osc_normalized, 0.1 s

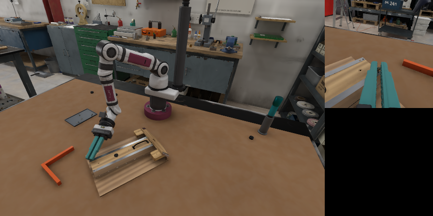R 483 -76 68, 94 19 -29, 20 -98 0, 6. Camera 785 337 599, -78 -30 -55, -39 92 4

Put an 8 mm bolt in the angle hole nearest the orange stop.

[0.000, 0.001, -0.008, 0.000, 0.000, 0.000, 0.91]
